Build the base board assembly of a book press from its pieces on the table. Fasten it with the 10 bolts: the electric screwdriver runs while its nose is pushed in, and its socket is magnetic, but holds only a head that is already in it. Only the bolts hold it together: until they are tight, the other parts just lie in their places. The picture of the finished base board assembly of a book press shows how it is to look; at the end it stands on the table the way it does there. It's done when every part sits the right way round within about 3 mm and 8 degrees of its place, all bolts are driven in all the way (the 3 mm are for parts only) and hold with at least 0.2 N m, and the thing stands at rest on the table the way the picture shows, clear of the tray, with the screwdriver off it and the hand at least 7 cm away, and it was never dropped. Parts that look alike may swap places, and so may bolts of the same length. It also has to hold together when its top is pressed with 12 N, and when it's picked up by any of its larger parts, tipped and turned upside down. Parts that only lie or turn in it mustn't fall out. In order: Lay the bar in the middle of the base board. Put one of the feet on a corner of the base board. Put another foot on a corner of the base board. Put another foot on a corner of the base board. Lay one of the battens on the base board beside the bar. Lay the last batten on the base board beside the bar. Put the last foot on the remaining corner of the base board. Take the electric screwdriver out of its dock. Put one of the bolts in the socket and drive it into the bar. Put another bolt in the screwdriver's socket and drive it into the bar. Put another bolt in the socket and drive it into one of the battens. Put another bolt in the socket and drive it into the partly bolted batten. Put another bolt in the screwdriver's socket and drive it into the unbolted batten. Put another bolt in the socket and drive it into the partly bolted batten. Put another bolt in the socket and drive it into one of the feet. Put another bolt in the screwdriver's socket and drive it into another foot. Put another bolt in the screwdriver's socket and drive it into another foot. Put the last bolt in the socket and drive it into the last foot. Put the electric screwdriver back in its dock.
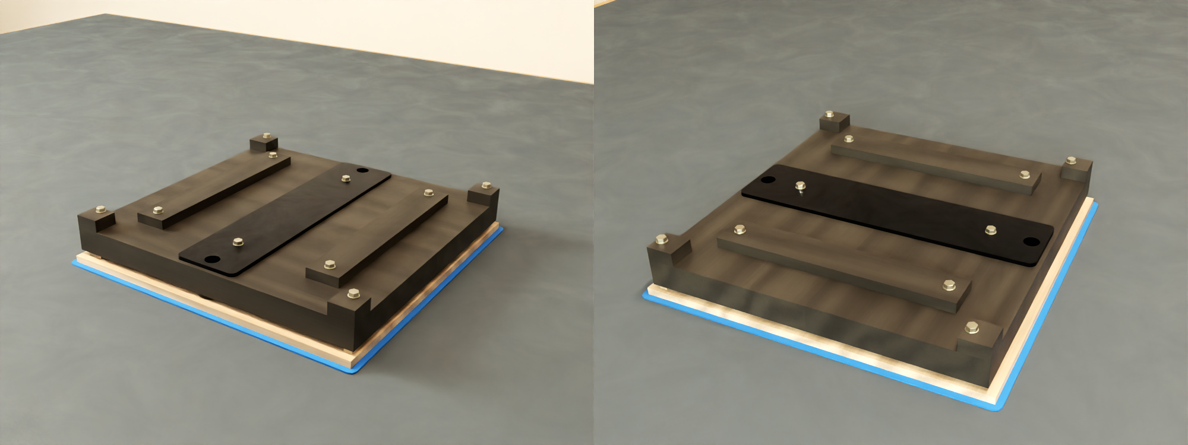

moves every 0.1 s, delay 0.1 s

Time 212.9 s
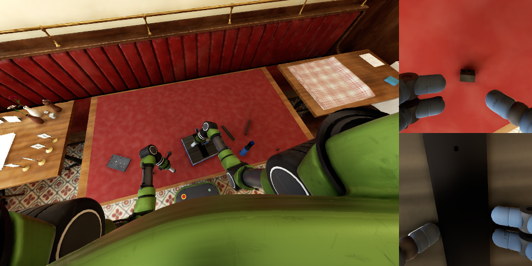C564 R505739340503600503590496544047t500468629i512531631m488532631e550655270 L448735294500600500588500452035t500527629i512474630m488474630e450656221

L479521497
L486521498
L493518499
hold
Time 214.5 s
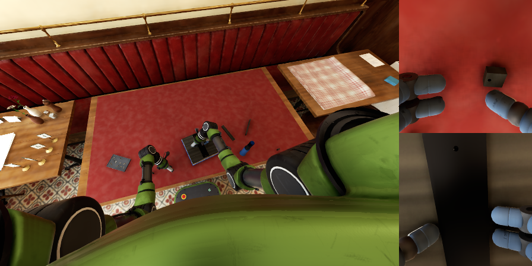C564 R505739340503600503590496544047t500468629i512531631m488532631e550655270 L444743297500600500588500452035t500527629i512474630m488474630e449656227

L520481503
L523483503
L521486502
L514491501
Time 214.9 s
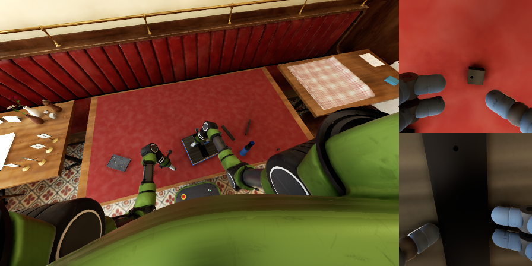C564 R505739340503600503590496544047t500468629i512531631m488532631e550655270 L450737298500600500588500452035t500527629i512474630m488474630e449656225

hold
hold
Rt500500501
hold
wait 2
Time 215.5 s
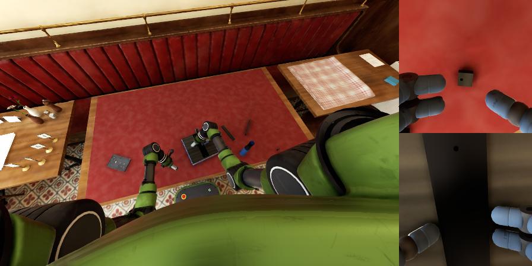C564 R505739340503600503590496544047t500468629i512531631m488532631e550655270 L452736299500600500588500452035t500527629i512474630m488474630e449656225

hold
hold
hold
hold
hold
Rt500499500
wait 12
Rt500500501
hold
hold
hold
hold
hold
hold
hold
hold
hold
Rt500499500
hold
hold
hold
hold
hold
hold
hold
hold
hold
hold
hold
Rt500500501
hold
hold
hold
hold
hold
L500499500500499500500t500497500i500503500m500503500
L500496500500494500500t500495500i500505500m500505500
L501493499500488500500
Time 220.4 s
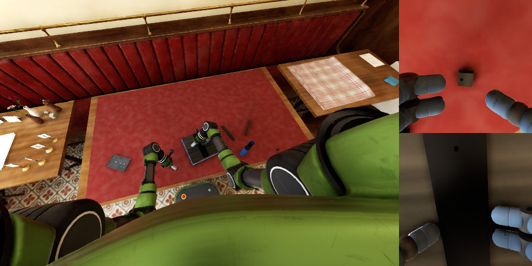C564 R505739340503600503590496544047t500468629i512531631m488532631e550655270 L452736299500600500588500452033t500526629i512475630m488475630e449656225

L501492499500478500500t500495500i500505500m500505500
L501492499500469500500t500496498i500503499m500503499
L500493499500462500500t500489495i500508497m500508497
Rt500499500 L500494500500459500500t500485491i500511495m500511495
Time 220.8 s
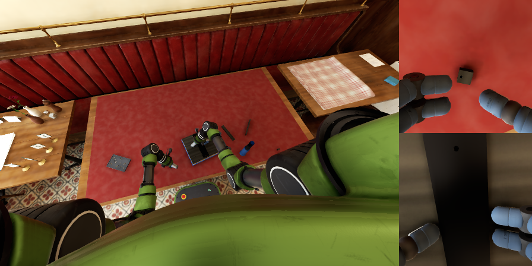C564 R505739340503600503590496544047t500468629i512531631m488532631e550655270 L452734299500600500595500469023t500520629i512480630m488480630e450656222

L499495499500457500500t500489494i500509496m500509496
L498496500501457500500t500507505i500496503m500496503
L497498499501457500500i500493504m500493504
L496499500501457500500
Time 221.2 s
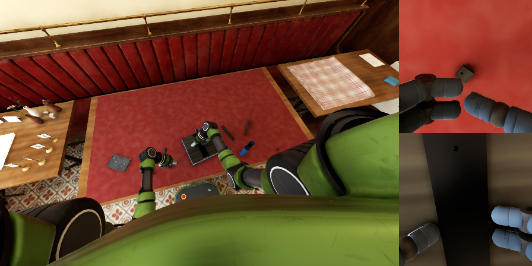C564 R505739340503600503590496544047t500468629i512531631m488532631e550655270 L451732299500600499598500519008t500512626i512487628m488487628e452655213

L496501500501457500500
L496502499501457500500
L496503499501457500500
L496503499501459500500
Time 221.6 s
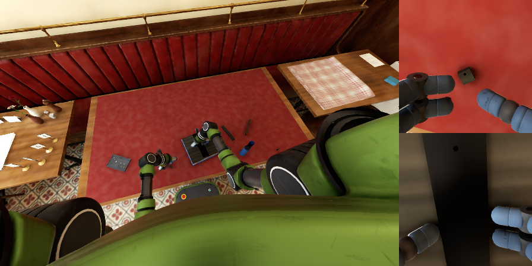C564 R505739340503600503590496544047t500468629i512531631m488532631e550655270 L450733299500600499580500560020t500519630i512482630m488482630e453654207

L496503499500464500500
L497502500501472500500
L499501500501481501500
hold
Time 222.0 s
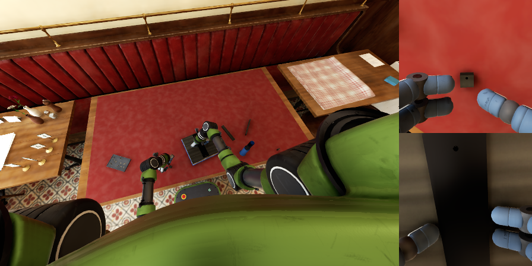C564 R505739340503600503590496544047t500468629i512531631m488532631e550655270 L449734299501600499554501584020t500519630i512482630m488482630e453653203

hold
Rt500500501 L500499499500499500500
hold
hold
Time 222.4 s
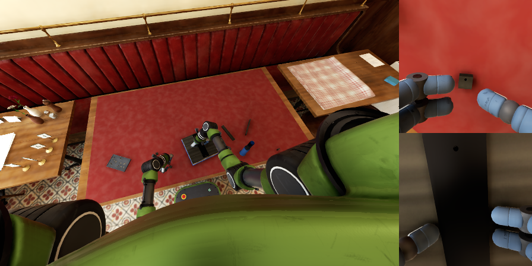C564 R505739340503600503590496544047t500468629i512531631m488532631e550655270 L449734299500600500547500588020t500519630i512482630m488482630e452652202

hold
hold
Rt500499501
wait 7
Rt500499500
hold
hold
hold
hold
L502503499
L505512497
